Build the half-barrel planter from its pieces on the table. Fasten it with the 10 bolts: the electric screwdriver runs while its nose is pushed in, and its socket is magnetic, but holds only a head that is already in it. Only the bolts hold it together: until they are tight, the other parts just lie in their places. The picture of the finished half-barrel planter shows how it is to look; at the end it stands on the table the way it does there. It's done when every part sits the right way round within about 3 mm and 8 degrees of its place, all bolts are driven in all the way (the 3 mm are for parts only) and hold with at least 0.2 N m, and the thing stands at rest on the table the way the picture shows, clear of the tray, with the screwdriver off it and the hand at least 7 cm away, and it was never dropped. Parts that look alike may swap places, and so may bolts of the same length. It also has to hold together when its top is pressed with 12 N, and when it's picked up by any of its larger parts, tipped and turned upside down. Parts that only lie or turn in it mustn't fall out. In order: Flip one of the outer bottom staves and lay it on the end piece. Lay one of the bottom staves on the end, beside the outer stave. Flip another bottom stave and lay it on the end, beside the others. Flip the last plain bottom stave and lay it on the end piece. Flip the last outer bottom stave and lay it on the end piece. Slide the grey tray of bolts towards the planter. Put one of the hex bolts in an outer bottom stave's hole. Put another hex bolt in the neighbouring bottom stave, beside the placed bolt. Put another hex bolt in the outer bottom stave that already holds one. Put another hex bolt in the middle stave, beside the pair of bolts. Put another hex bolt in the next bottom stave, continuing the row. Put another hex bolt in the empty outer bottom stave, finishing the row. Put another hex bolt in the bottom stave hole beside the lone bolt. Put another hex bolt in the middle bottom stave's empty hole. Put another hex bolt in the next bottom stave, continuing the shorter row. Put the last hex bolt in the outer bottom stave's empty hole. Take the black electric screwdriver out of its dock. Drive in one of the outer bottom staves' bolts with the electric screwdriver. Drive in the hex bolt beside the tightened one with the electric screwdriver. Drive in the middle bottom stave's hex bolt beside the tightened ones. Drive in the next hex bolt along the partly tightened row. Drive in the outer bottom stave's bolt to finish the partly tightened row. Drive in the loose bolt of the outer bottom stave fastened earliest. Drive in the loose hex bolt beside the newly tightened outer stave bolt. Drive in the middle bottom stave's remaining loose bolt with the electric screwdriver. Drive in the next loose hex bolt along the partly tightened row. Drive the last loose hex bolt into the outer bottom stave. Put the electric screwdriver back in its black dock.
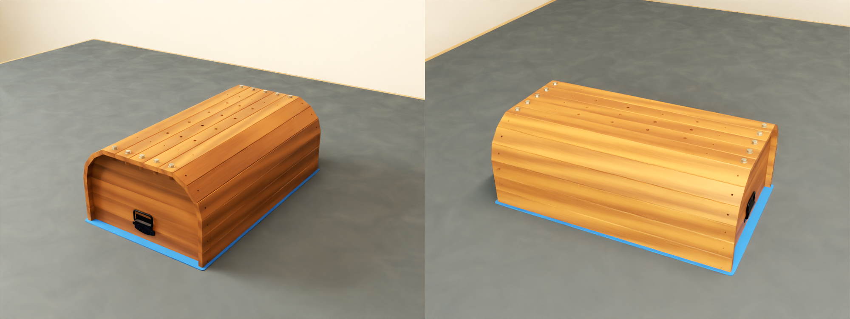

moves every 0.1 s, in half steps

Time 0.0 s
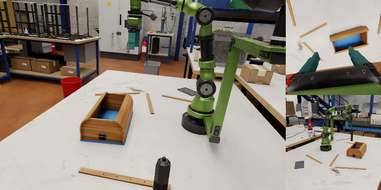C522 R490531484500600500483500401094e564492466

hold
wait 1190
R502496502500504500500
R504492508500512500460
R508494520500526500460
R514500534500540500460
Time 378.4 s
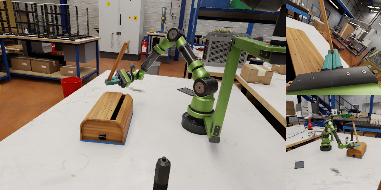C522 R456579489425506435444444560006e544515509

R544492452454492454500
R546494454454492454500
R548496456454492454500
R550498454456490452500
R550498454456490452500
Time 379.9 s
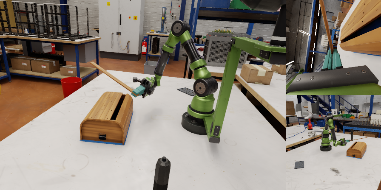C522 R495582458451502413475595516006e546507499

R526528484474492458500
R520536488482494468500
R512536492490496482500
R506534496496498492500
R504526498
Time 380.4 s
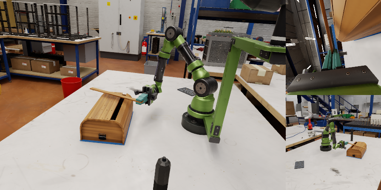C522 R500590455456500410500600500006e539514504

R502516500
R498510500
R498506500
hold
R500500500500500500500
hold
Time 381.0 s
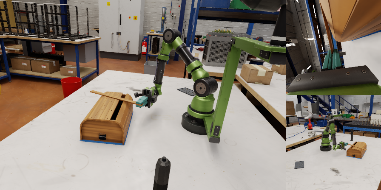C522 R500593455456500410500600500006e538516505

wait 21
R500500500500500500518
hold
hold
hold
hold
hold
R500500502
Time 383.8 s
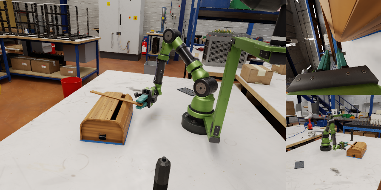C522 R500593455456500410500600500024e538516505

R504500508
R508500516
R512496526504500504500
R514492532512498508500
R508486530522498518500
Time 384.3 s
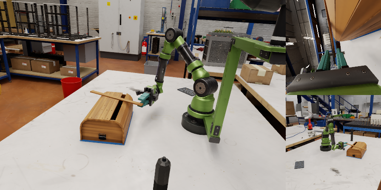C522 R502592460457502410497600504024e541514506

R502482524532496526512
R496482516544492534500e540452462
R490482510550490540500
R484482506552488542500
R482484504552484540500
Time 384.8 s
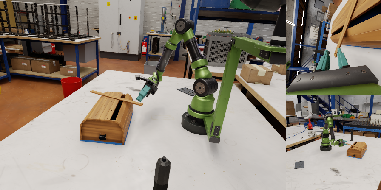C522 R500587464459526413464584542035e551502495

R480486504552480538500
R476486506552476538500
R474486506550474538500
R474488506550470536500
R472490506550466534500
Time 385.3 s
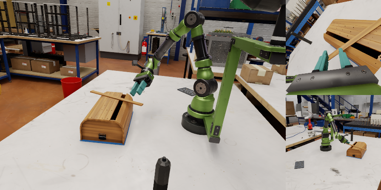C522 R494584466464553423429537559036e558495482

R470490506548464532500
R468490506546462530500
R468492504546460528500
R470492506546456526500
R470492506544454522500
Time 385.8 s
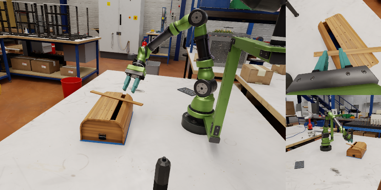C522 R485581467473576441406491533036e560493476

R470494506542452520500
R470496506542450518500
R470498508540448516500
R472500508538446512500
R474502508538444508500
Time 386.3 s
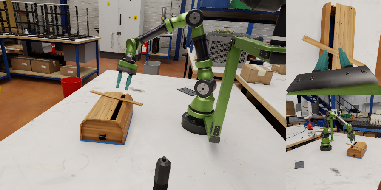C522 R477580469483591463406474477036e556494475

R476502506536444506500
R480502506534442504500
R482504508532442500500
R484508506530442498500
R486512506528446496500
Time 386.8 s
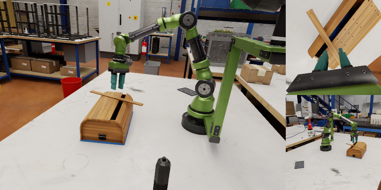C522 R472581471495599488435488425036e547497474

R488516504522456494500
R490520502516470496500
R494520502508484498500
R498516502
R500508500
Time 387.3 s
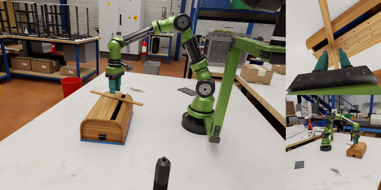C522 R469586472500600500456500410036e542500474

R500504500500500500500
hold
R500500500
hold
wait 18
R500504500502500500497
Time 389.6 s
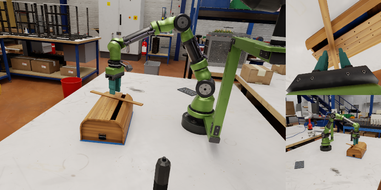C522 R469586472500600500456500410036e542500474

R502512500504500498509
R502522500504500498500
R500530500504500498497
R500528502504500498500
R500520502
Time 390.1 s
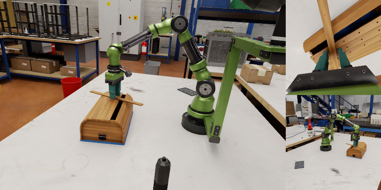C522 R470593472502600503456504410035e539502473

R500510500
hold
R500500500
R500500500500500500497
hold
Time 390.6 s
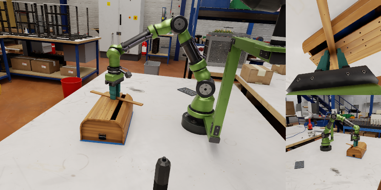C522 R470594472502600503456504410027e538502473

R500500500500500500497
hold
R500500500500500500497
hold
hold
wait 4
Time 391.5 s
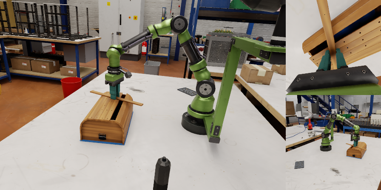C522 R470594472502600503456504410021e538502473

hold
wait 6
R500498500
R502494500500504500500
R502488498500510500500
R504482492500524502500
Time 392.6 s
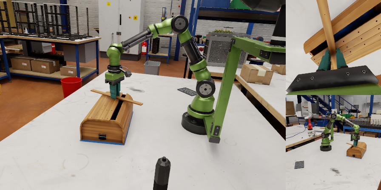C522 R470592472502600503453504412021e539501473

R506480484500538502500
R510484474500552502500e514492492
R514488468498562502500
R520492462498566502500
R522496458498568502500
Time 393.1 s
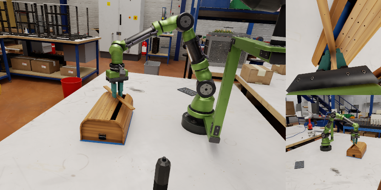C522 R474588463501600502413502451021e543499469

R520502458498568502500
R518506462498566502500
R516512468498558502500
R514516478498548500500
R508514486500530500500
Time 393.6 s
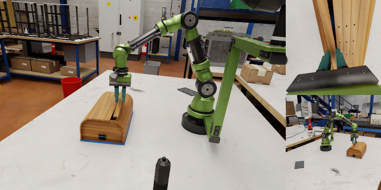C522 R478591455501600500400501502021e546497465

R502510494500516500500
R500506498
hold
hold
hold
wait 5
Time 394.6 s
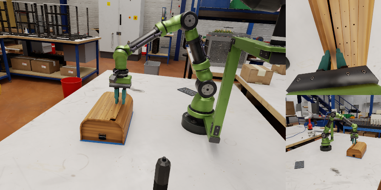C522 R478592454501600500400501506021e546497464

hold
hold
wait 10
R498502502
R496506500
R496506500
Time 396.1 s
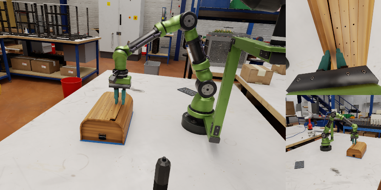C522 R478593454501600500400501506021e545498464

R498506498
R498504500500500500506
R500504500
hold
hold
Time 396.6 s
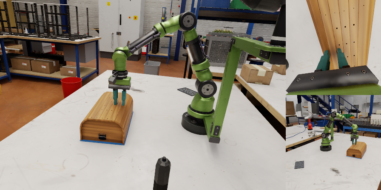C522 R478594454501600500400501507027e544498465

hold
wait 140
R500496500
R500490500500502500500
R500480504500506502500
R502468516500514500500
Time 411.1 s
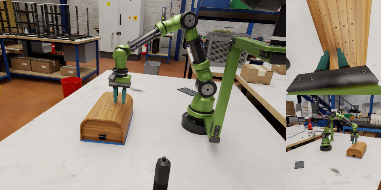C522 R478591455500600500400500510027e546497464

R504462534500526500497
R510464558500542500509
R518470578500552500500
R522480590500552500500
R524488596500550500497
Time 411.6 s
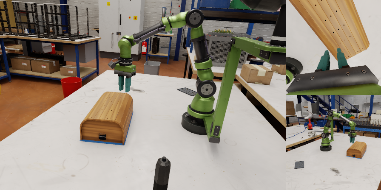C522 R482583474500600500413500550026e553495467

R528492600500546498500
R532494602500542498500
R534496600500538500500
R538500598502534500500
R542502596502532500497
